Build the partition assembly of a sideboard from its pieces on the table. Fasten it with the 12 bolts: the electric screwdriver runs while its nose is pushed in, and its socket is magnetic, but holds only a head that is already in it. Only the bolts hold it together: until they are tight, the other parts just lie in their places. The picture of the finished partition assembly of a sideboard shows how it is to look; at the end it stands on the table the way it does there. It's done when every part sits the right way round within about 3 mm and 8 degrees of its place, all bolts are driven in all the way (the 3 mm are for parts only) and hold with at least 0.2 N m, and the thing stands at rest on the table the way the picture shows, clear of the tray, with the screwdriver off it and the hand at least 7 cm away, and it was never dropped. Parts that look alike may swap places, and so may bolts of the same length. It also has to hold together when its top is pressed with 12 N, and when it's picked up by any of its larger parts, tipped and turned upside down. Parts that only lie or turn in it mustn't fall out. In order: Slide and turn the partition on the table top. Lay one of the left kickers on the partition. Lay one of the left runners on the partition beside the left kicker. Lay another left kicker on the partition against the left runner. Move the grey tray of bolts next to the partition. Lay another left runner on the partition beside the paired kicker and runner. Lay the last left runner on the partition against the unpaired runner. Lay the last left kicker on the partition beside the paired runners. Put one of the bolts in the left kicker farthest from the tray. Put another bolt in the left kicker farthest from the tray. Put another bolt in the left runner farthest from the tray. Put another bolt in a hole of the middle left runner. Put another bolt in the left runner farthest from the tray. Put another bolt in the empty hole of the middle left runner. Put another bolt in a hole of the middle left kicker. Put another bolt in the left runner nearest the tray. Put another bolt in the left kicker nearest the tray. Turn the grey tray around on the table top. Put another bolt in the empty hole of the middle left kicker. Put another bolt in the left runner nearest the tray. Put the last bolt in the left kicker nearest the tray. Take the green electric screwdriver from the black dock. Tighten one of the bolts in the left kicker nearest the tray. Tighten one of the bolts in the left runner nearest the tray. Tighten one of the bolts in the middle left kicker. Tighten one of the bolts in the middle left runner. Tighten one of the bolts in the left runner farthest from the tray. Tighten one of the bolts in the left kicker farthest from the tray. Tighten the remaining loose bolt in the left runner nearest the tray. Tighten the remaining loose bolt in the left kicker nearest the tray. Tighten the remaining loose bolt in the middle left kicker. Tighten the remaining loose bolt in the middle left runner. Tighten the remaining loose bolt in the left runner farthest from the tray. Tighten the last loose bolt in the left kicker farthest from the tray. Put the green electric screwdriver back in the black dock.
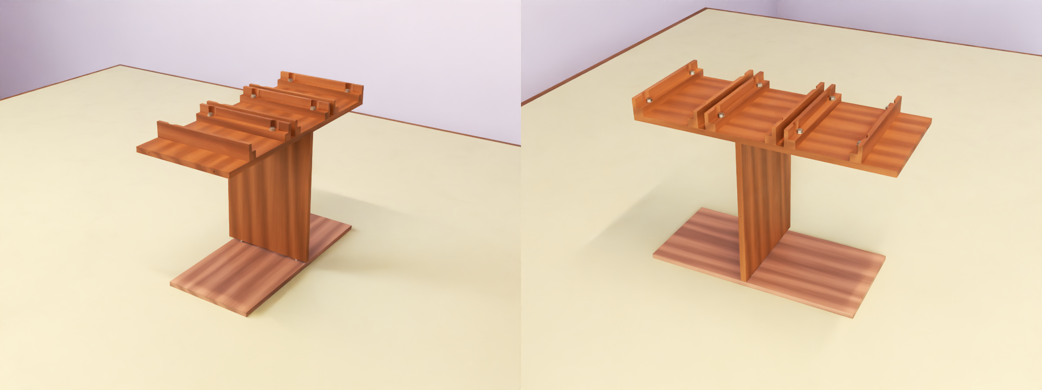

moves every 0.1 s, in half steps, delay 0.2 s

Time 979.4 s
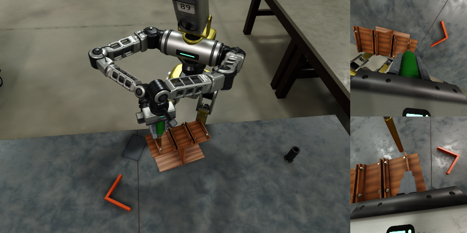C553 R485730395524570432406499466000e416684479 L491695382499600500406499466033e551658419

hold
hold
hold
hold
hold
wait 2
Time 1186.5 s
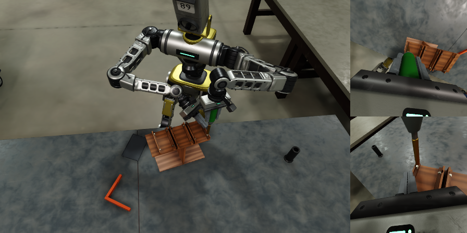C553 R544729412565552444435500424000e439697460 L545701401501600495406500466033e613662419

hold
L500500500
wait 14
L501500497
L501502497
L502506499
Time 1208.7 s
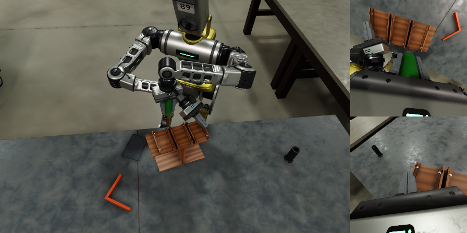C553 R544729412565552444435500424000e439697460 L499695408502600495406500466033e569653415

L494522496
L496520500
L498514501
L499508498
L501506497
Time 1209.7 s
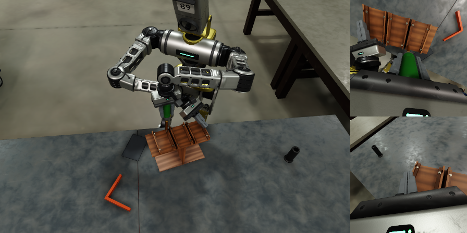C553 R544729412565552444435500424000e439697460 L498702407502600495406500466033e568656414

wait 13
L500502500
L500504500
L500504500
L500506500
L500506500
L502506499
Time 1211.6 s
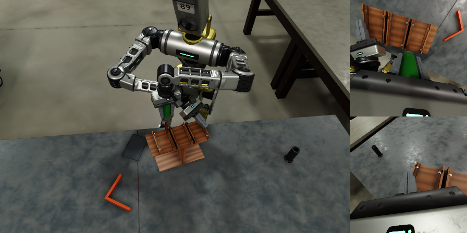C553 R544729412565552444435500424000e439697460 L497703408502600495406500466033e568657414

L502506499
L500508500
hold
hold
hold
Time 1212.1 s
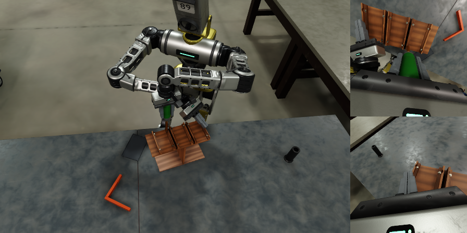C553 R544729412565552444435500424000e439697460 L498704408501600495406500466033e568657414

hold
L500508500
hold
hold
L499508498
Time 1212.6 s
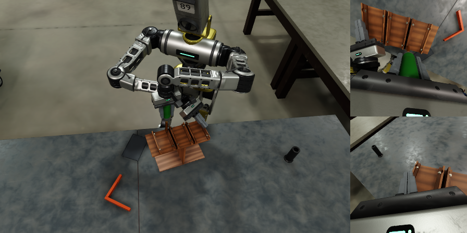C553 R544729412565552444435500424000e439697460 L498704408502600495406500466033e568657414

L500510496
hold
hold
L502510495
hold
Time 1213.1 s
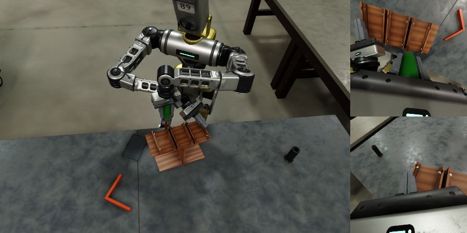C553 R544729412565552444435500424000e439697460 L497704408501600496406500466033e568657414

L500510496
hold
hold
L502510495
L500512496
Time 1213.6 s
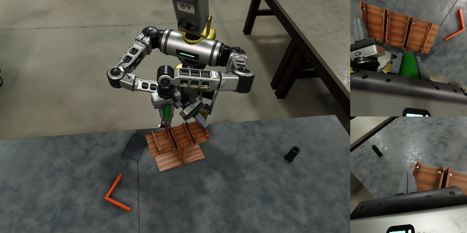C553 R544729412565552444435500424000e439697460 L497704408501600496406500466033e568658414

hold
L502512495
L502512495
hold
hold
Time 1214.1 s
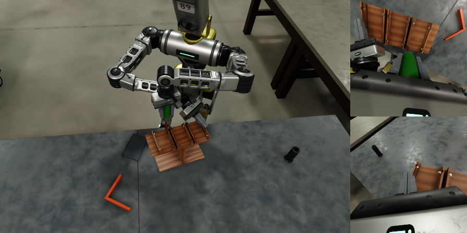C553 R544729412565552444435500424000e439697460 L497704408502600496406500466033e568658414

hold
hold
hold
hold
L504494494
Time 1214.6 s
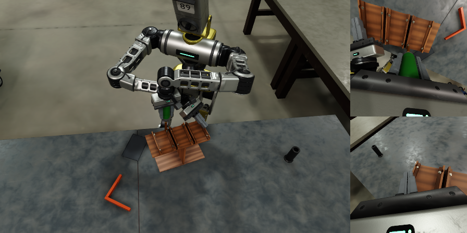C553 R544729412565552444435500424000e439697460 L497706408500600497406499466033e568658413

L504482494
L505472496
L504470498
L501478497
L499490498
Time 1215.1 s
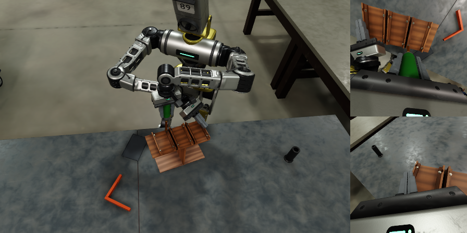C553 R544729412565552444435500424000e439697460 L498702408501600496406500466033e568657414

hold
hold
hold
hold
hold
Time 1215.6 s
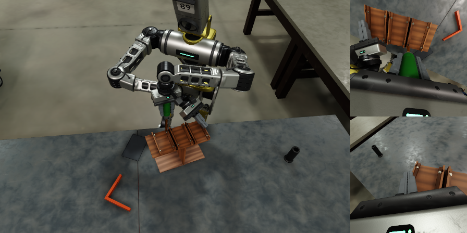C553 R544729412565552444435500424000e439697460 L497700408502600495406500466033e568655415

hold
hold
hold
hold
hold
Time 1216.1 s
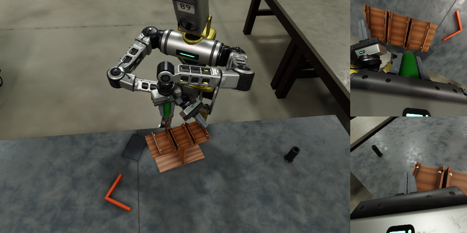C553 R544729412565552444435500424000e439697460 L497700408502600495406500466033e568655415

hold
hold
hold
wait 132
L500500496
L498500492
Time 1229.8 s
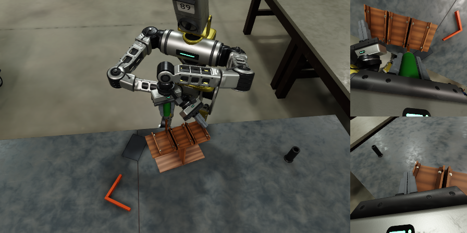C553 R544729412565552444435500424000e439697460 L497700408502600495406500466033e568655415

L498502492
L499502494
L500502496
L499502498
L500502500
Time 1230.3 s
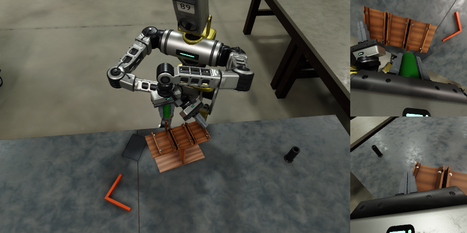C553 R544729412565552444435500424000e439697460 L497700406502600495406500466033e567656414

L500502500
L500502500
L500504500
hold
L502502499
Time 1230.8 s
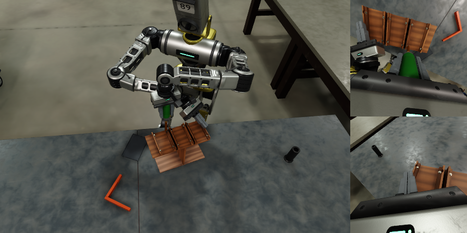C553 R544729412565552444435500424000e439697460 L497701406502600495406500466033e567656414

hold
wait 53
L499500498
L499502498
L499504498
L500504500
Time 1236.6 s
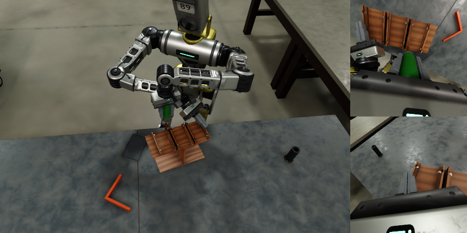C553 R544729412565552444435500424000e439697460 L497702406502600495406500466033e568657414

L502506499
L502506499
L502506499
L500506500
L500508500
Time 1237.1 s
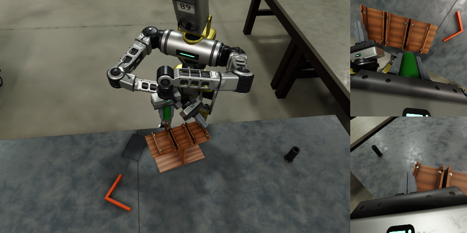C553 R544729412565552444435500424000e439697460 L497703406502600495406500466033e568657414

hold
hold
hold
hold
hold
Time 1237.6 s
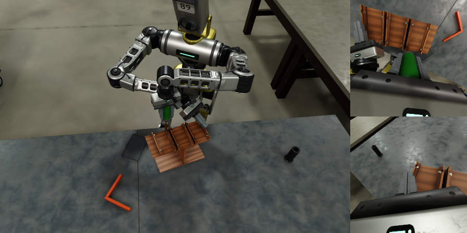C553 R544729412565552444435500424000e439697460 L497704406501600495406500466033e568657414

L500508500
hold
L502508499
L502510499
L501510497
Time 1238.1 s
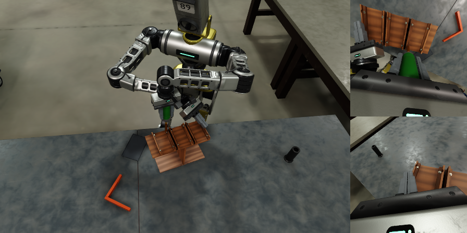C553 R544729412565552444435500424000e439697460 L497704406501600495406500466033e568657414

hold
hold
hold
L500510496
hold
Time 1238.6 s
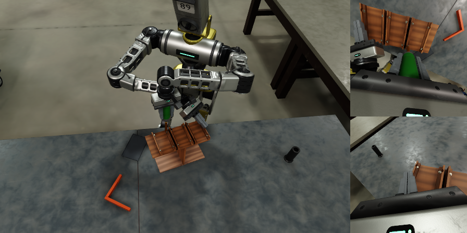C553 R544729412565552444435500424000e439697460 L497704407501600496406500466033e568658414

L502512495
hold
L502512495e500496500
L500514496
L501514493
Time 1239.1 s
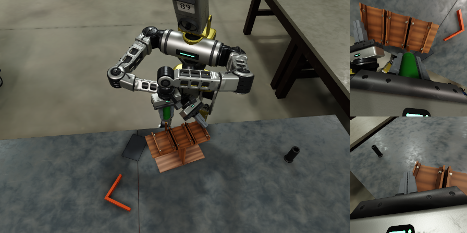C553 R544729412565552444435500424000e439697460 L497704407501600496406500466033e568658414

L502516495
hold
hold
hold
hold
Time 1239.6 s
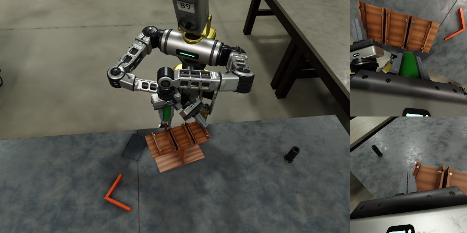C553 R544729412565552444435500424000e439697460 L497706407500600497406499466033e568658413

hold
hold
L503504492
L503492492
L504480494
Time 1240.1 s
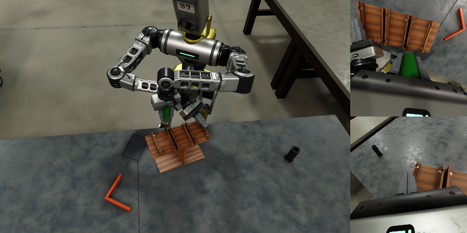C553 R544729412565552444435500424000e439697460 L497706407500600497406499466033e568658413

L504468498
L504466500
L500478500
hold
hold
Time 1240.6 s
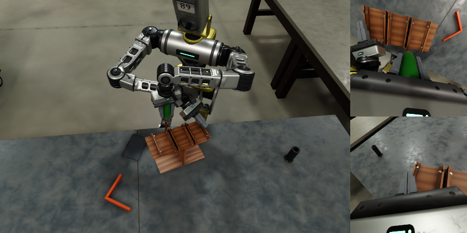C553 R544729412565552444435500424000e439697460 L498700407502600495406500466033e568655415

hold
hold
hold
hold
hold
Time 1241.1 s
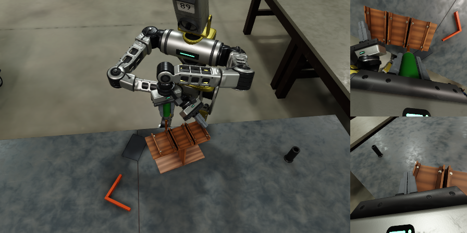C553 R544729412565552444435500424000e439697460 L497699407502600495406500466033e568655415

hold
hold
hold
hold
hold
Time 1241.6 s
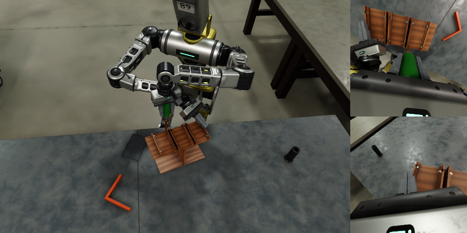C553 R544729412565552444435500424000e439697460 L497699407502600495406500466033e568655415

hold
hold
hold
hold
hold
